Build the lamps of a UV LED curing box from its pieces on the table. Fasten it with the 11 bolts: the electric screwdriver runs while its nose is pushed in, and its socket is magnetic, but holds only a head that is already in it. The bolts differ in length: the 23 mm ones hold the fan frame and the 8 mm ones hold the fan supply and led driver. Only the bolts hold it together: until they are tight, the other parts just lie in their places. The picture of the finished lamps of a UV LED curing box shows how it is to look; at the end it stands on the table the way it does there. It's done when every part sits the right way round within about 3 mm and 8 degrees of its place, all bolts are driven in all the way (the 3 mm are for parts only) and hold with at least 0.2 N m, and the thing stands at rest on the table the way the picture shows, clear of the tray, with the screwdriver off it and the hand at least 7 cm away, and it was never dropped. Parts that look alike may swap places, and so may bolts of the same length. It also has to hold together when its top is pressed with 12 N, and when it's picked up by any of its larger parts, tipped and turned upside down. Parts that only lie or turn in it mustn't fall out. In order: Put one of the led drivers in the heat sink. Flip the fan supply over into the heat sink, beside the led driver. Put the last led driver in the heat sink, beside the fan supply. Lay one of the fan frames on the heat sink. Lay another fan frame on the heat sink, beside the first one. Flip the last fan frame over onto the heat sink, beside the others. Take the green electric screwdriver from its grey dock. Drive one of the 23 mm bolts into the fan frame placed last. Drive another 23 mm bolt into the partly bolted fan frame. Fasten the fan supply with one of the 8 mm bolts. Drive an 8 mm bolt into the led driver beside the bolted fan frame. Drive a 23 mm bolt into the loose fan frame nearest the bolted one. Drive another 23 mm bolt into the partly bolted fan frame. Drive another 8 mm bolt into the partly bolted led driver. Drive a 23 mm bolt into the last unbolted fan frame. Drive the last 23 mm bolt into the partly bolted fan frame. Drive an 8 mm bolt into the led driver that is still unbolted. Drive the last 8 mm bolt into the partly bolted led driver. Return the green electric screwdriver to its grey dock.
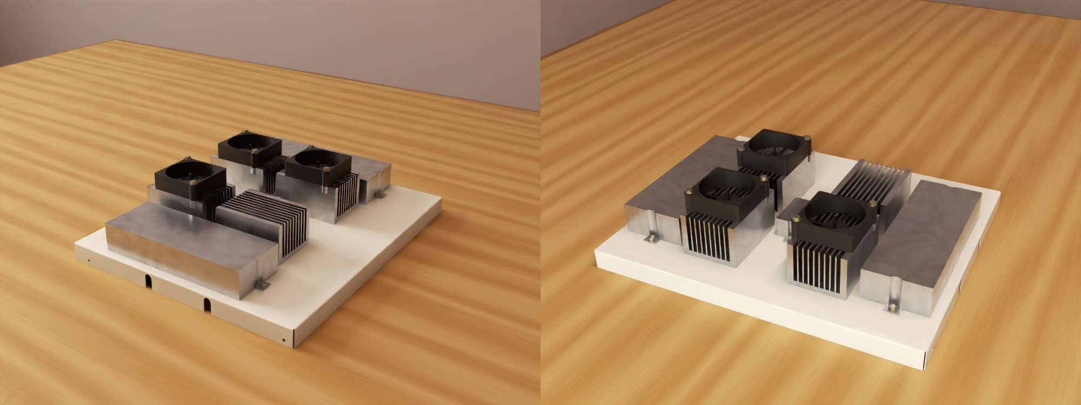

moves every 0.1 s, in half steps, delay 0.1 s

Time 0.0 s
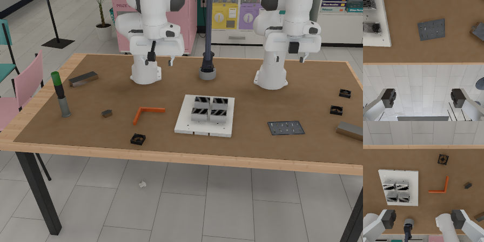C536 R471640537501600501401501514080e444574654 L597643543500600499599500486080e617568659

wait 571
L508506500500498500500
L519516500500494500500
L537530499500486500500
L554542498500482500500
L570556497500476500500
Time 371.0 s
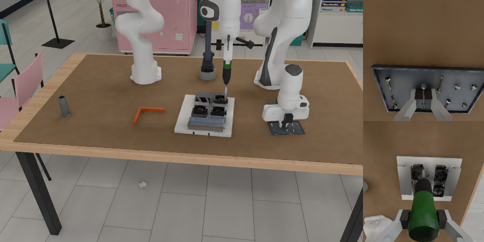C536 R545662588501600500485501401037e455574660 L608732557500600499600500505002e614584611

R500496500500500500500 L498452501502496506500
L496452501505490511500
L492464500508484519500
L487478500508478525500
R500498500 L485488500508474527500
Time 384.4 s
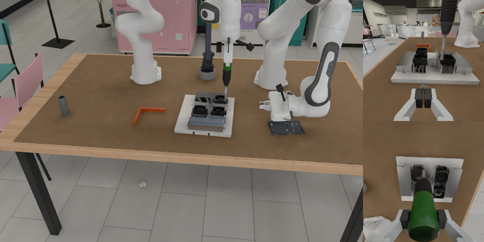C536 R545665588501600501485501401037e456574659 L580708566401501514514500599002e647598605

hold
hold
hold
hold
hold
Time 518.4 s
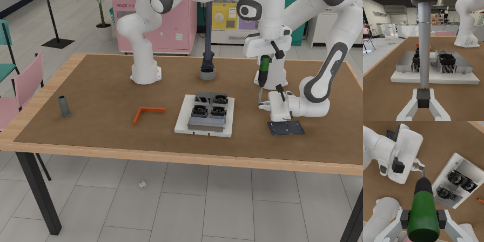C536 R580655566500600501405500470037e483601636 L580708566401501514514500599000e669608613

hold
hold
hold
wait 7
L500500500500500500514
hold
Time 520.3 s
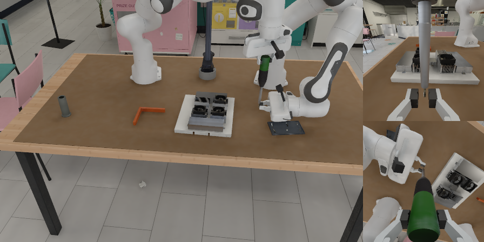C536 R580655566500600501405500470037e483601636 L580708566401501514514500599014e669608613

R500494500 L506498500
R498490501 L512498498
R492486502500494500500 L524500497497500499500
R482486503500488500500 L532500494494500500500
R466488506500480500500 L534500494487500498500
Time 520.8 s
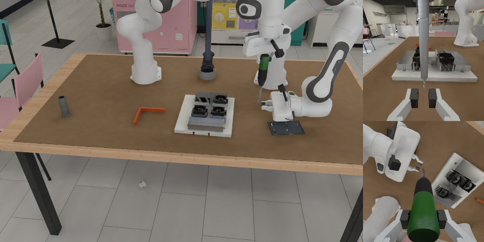C536 R579654566500600501406500467037e482601636 L583708566401502514515501599014e669607614

R455494512500472500500 L525502494480502496497
R445496513500466500500 L518502497471502494507
R440500515502462499500 L512504498465502494500
R437500513502462499500 L508504500462504493500
R437500513500462500500 L506502500462504491500
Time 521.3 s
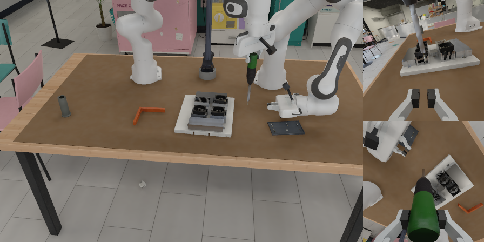C536 R566653569500600501419501441037e472590641 L589709565401509515516525595011e670605617

R440498515500462500500 L506502500464504490500
R437498513501462502500 L504502501464506492500e500488515
R437500511501462502500 L504502501462506493500
R439502513500462500500 L506502498462506493500
R439500513500462500500 L508504498464508492500
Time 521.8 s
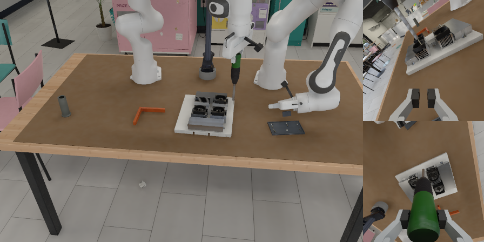C536 R550654572500600501446501416037e461580649 L590709565403521514524555580011e669601620

R440498515501462502500 L506504500464508492500
R441500512501462502500 L506504500464508492500
R444504509500464500500 L508504498464510492500
R452506508500472500500 L508504498464512492500
R464504507500478500500 L508504500464512492500
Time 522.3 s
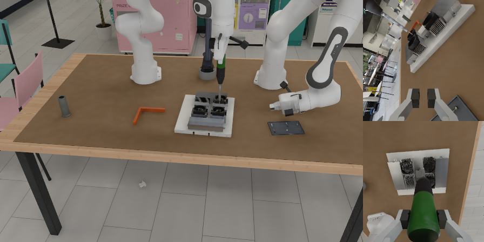C536 R535656576501600501478501403037e454574659 L592710564406532514534576555011e668599623

R480504504501488502500 L506504500464512492500
R490504501 L506504500466514492500
R498502501500498500500 L506504500466514492500
L508502500466514492500e502494512
R500498500 L508502498466516492500
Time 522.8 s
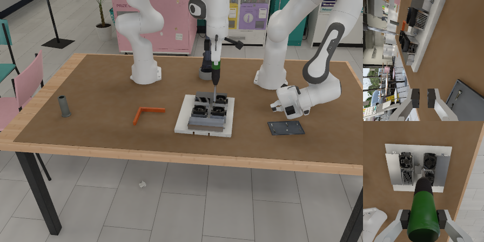C536 R531657576501600501486501401037e453573663 L594711564411543513545586523011e667596625

L508504498466516492500
L506504500466516492500
L508502500467518494500
L506502498469520493500
L508502498469520493500
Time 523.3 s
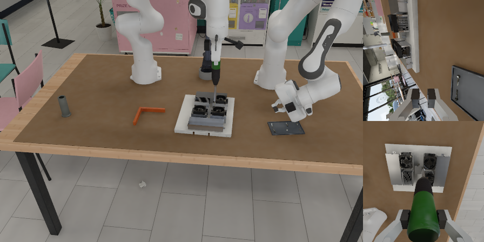C536 R531657576501600501486501401037e453573663 L596712564416553512551585488011e667594628

L506502498468520491500
L506504500468520491500
L506504500470520492500
L508504500470522492500
L508502498470522491500
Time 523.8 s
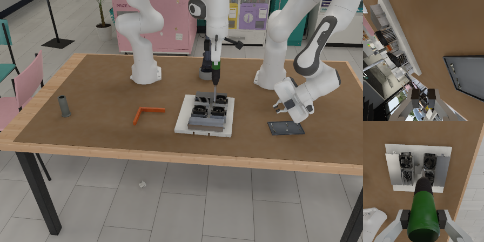C536 R531657576501600501486501401037e453573663 L598713564422562511552573455011e667593629

L508502498470524491500
L506504500472524492500
L508504500472524492500
L508504500472526492500
L508502498474526491500
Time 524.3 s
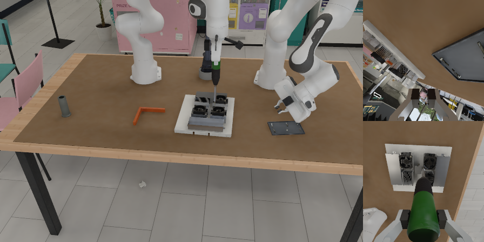C536 R531657576501600501486501401037e453573663 L600713563430571509543552426011e666591631

L508504498474526491500
L508504498474526491500
L506504498476528491500
L506502498476528491500
L508502498476528491500
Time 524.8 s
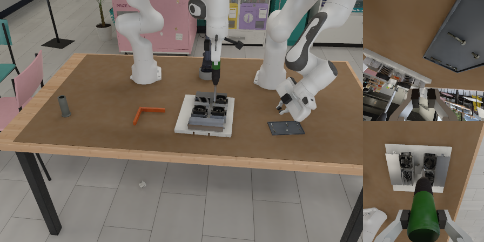C536 R531657576501600501486501401037e453573663 L602714563438578509525530408011e664590631

L510502497476528491500
L510502497478530490500
L508502498478530490500
L508504498478530490500
L508504498481532491500
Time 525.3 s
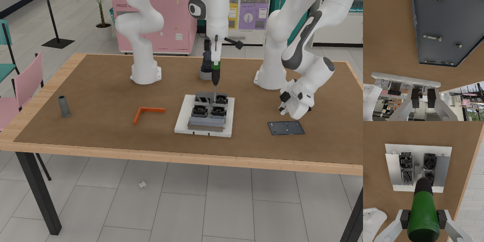C536 R531657576501600501486501401037e453573663 L604715562448585507500508400011e662588631

L508502498482532491500
L506502498482532489500
L506502500482532489500
L506502500482532491500
L510502499482532491500
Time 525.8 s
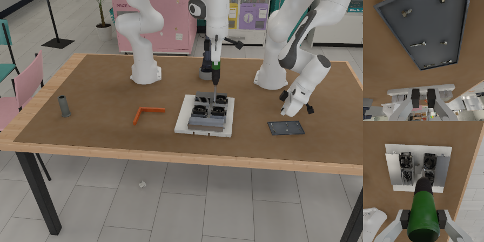C536 R531657576501600501486501401037e453573663 L606716562458590506470492405011e659586631

L508502498484534490500
L510502497486534490500
L508502498486534490500
L508504500486534490500
L506504500486534490500
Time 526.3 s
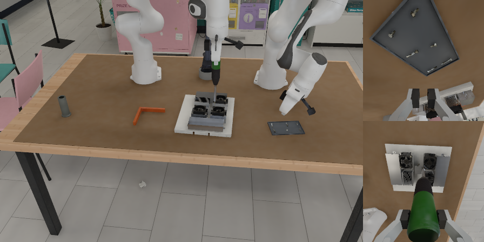C536 R531657576501600501486501401037e453573663 L608716561468595505441484421011e655584630

L508502500488534489500
L508502500490534488500
L508502500490534488500
L506502500490536488500
L506502500490536488500
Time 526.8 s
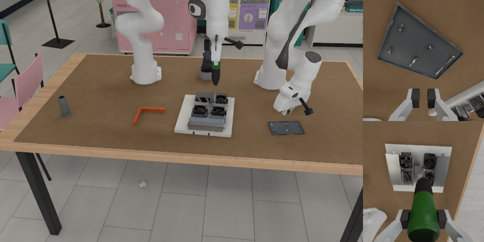C536 R531657576501600501486501401037e453573663 L610717561479598503417484446011e651583629

L506502500492536488500
L507502502494536487500
L509502501495536489500
L509502501495536489500
L506502500496536489500
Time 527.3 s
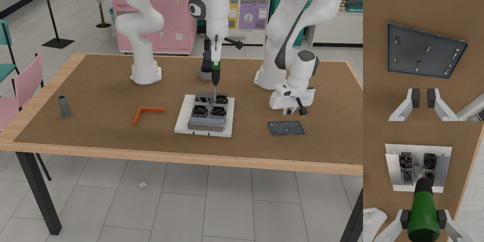C536 R531657576501600501486501401037e453573663 L612718561490600502403491478011e647581628

L506508500496532489500
L507514502497526490500
L505522503498518494500
L503526501499512496500
L502520499
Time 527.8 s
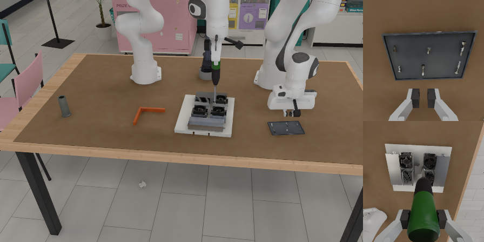C536 R531657576501600501486501401037e453573663 L614721562499600501400499503011e645581626

hold
hold
hold
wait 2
L500502500
L500506500
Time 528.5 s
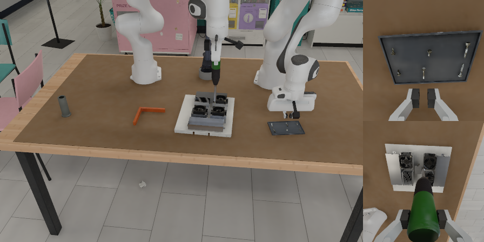C536 R531657576501600501486501401037e453573663 L614723562500600500400500504011e646583623

L500510500
hold
L500502500
hold
hold
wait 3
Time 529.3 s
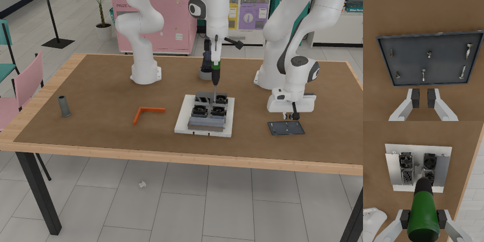C536 R531657576501600501486501401037e453573663 L614724562500600500400500504011e647584622

hold
hold
hold
hold
hold
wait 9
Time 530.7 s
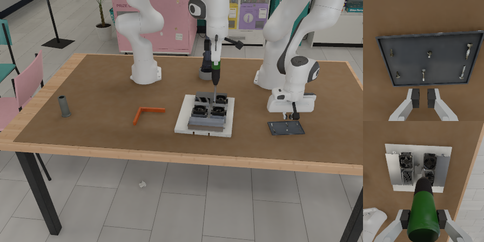C536 R531657576501600501486501401037e453573663 L614724562500600500400500504011e647584622

hold
hold
hold
hold
hold
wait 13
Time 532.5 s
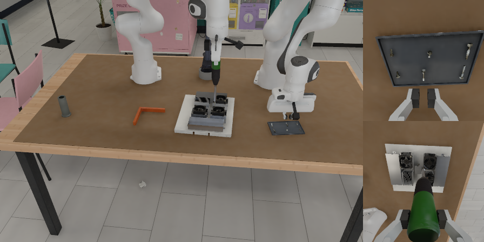C536 R531657576501600501486501401037e453573663 L614724562500600500400500504011e647584622

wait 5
R498498501
R494502500
R491504499
R495504497
hold
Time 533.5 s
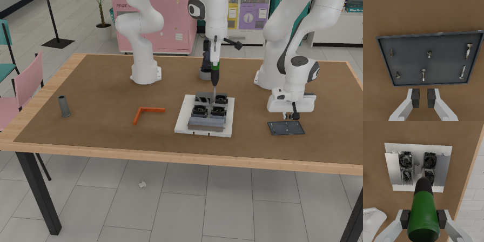C536 R530658576501600501486501401037e453573663 L614724562500600500400500504011e647584622

R500498500
hold
hold
hold
R500498500
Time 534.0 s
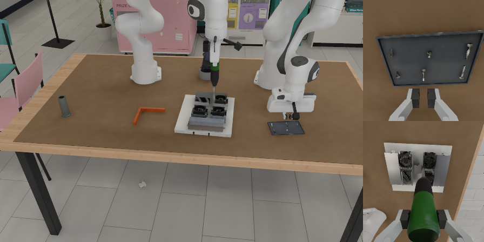C536 R530658576501600501486501401037e453573663 L614724562500600500400500504011e647584622

R500500500
R500504500
R500504500
R500504500
R500504500
R500504500
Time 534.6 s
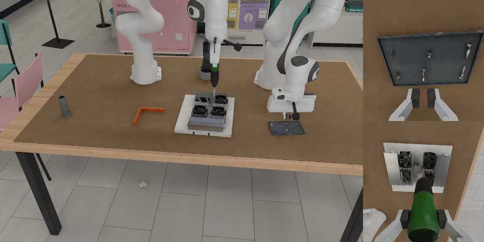C536 R530659576501600501486501401037e453573662 L614724562500600500400500504011e647584622

R500504500
R500502500
hold
hold
hold
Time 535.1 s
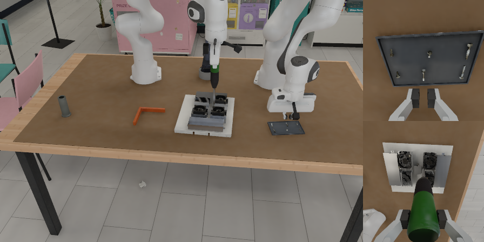C536 R530661576501600501486501401037e453573662 L614724562500600500400500504011e647584622

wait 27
R500498500
R500500500 L500504500
R500502500 L500512500
R500504500 L499522498
R503504501 L499528498
R503504501 L499528498
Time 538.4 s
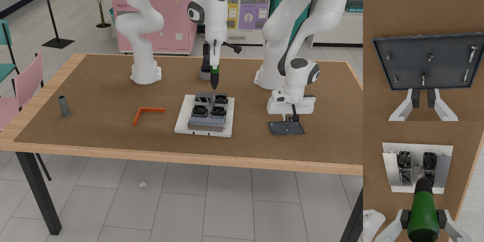C536 R530662576501600501486501401037e453573662 L614727561500600500400500504011e648586620

L500522500
R500500500 L500516500
L500510500
L500506500
R500498500 L500502500
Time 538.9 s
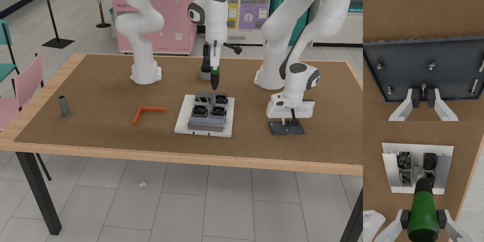C536 R530663576501600501486501401037e453573661 L614732561500600500400500504011e650590615

hold
hold
hold
R500500500
hold
hold
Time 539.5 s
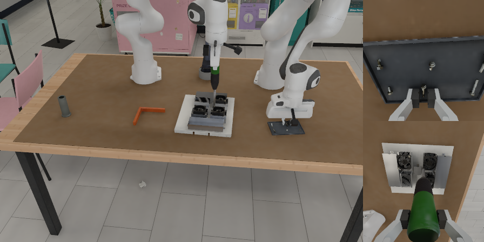C536 R530663576501600501486501401037e453573661 L614732561500600500400500504011e650590615

hold
hold
hold
R498500501
hold
hold
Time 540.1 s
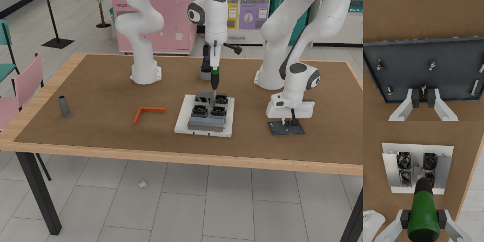C536 R530663576501600501486501401037e453573661 L614732561500600500400500504011e650590615

hold
hold
hold
hold
hold
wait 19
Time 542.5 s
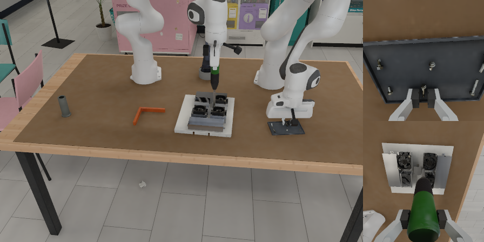C536 R530663576501600501486501401037e453573661 L614732561500600500400500504011e650590615

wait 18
L500500500500500500497
hold
hold
L500500500500500500497
hold
hold
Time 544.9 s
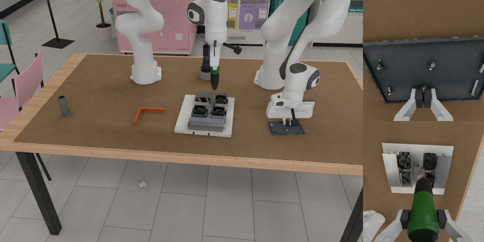C536 R530663576501600501486501401037e453573661 L614732561500600500400500504002e650590615

hold
hold
L500500500500500500507
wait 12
R500502500
L500494500
R500504500 L500484500
R500504500 L500468500
R500506500 L498458501502496499500
R500508500 L497454499503490501500
